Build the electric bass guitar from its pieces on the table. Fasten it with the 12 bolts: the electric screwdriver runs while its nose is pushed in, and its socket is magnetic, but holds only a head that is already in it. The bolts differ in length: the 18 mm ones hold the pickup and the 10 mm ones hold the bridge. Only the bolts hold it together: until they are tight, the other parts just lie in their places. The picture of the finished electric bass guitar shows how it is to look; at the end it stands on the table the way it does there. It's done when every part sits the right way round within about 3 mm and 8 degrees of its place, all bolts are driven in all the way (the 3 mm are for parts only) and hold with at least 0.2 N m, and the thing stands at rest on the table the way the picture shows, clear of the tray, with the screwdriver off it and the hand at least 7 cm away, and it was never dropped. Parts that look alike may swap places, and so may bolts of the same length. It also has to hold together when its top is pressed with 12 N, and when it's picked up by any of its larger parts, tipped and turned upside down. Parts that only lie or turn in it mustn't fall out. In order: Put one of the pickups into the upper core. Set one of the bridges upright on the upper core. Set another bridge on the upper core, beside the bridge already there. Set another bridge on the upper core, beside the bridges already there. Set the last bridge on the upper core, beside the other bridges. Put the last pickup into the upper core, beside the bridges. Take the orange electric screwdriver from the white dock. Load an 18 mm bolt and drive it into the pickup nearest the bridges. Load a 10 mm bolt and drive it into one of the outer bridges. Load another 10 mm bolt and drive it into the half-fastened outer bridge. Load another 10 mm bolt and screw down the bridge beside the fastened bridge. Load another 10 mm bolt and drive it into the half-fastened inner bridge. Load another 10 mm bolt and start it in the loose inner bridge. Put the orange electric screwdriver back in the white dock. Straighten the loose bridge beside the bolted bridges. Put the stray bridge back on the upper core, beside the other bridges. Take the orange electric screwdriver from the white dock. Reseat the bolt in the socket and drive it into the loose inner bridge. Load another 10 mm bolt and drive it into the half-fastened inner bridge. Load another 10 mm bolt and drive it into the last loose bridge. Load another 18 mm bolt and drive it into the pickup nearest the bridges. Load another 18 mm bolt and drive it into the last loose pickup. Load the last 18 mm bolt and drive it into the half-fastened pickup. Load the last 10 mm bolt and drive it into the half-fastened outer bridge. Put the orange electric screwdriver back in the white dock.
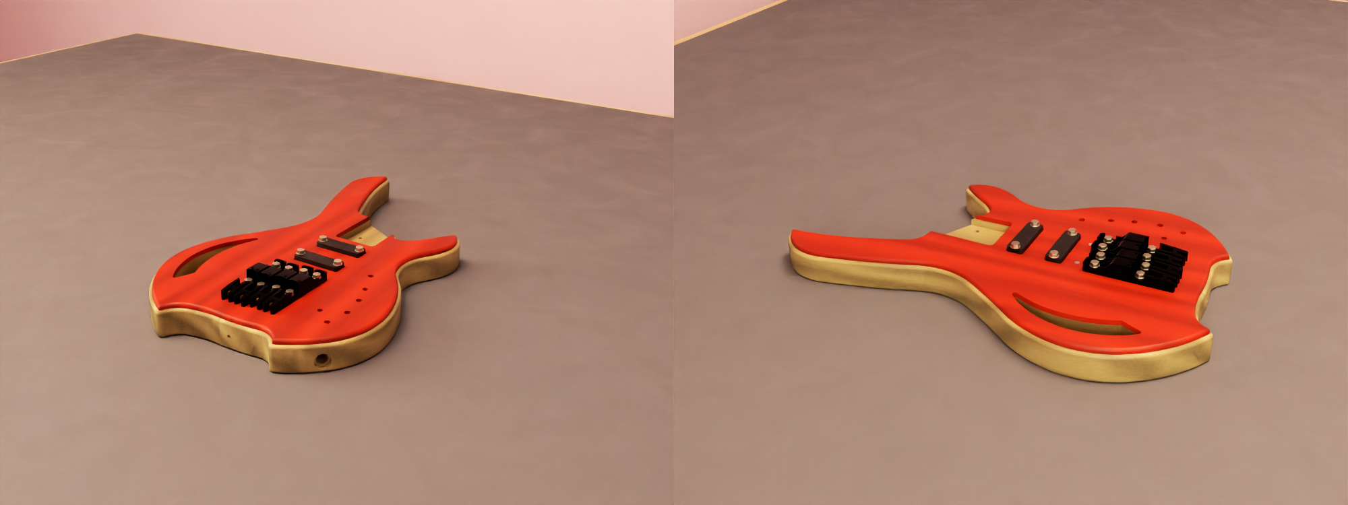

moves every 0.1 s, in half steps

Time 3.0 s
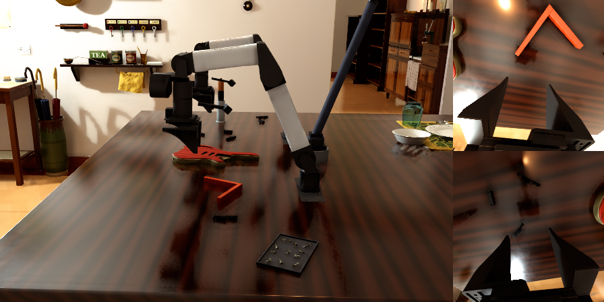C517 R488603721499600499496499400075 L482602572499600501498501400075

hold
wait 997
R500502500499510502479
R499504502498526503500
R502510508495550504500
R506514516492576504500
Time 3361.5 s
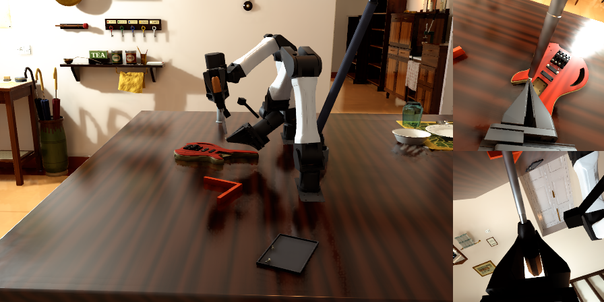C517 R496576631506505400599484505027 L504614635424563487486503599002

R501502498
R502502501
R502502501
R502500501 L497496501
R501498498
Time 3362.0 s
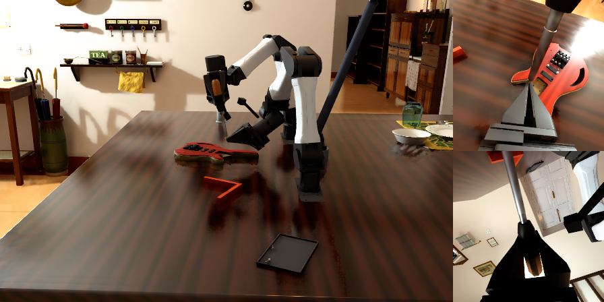C517 R497578632506505400599484505027 L504614635424563487486503599002

R501498498 L496492502499500504500
R498500499497498505500 L496488502501500506500
R500502500499496502500 L495486504
R502508501501496496500 L493482503502500508500
R502512501503496485500 L493480503
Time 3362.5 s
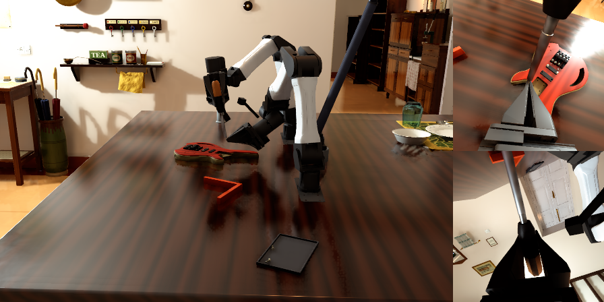C517 R496579632506504400599485505027 L504613635424563487486503599002

R500516500505496475500 L492480502502498511500
R494520498506494463500
R488520496506494456500
R483522496508492450500
R482522497509492448500 L490478500
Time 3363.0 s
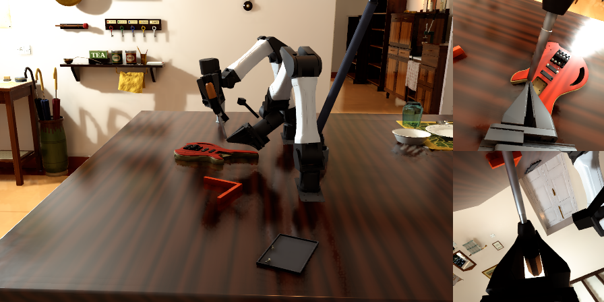C517 R493581631508505400595471506027 L504614635424564487486503599002

R482524497508492450500
R483524496507492454500
R488522496506492460500
R491518496
R498514499
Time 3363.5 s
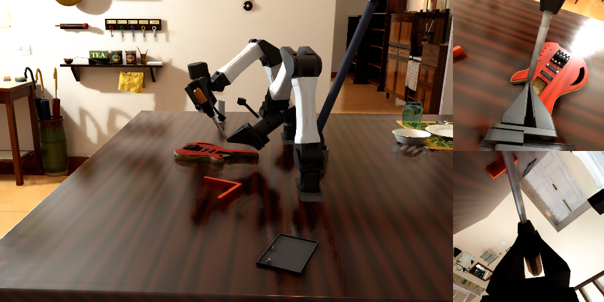C517 R487584630510506401587450506027 L504614635424564487486503599002

R504510501502494487500
hold
R509506501
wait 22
L490478500
R510504500 L490480500502498511500
R510502500499496497500 L492484502502498508500
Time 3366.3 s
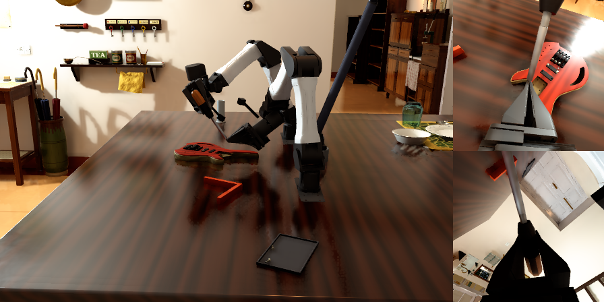C517 R486585630511506401585447506027 L504614635424564487486503599002

R506498499 L493488500501498506500
R503496499498498499500 L494492501501500503500
R500494500499498502500 L497496501
R499492502 L499498502502500501500
R497490501
hold
R501492498
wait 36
L499500502
hold
hold
hold
hold
hold
hold
hold
hold
hold
hold
hold
hold
hold
hold
hold
hold
hold
hold
hold
hold
hold
hold
hold
hold
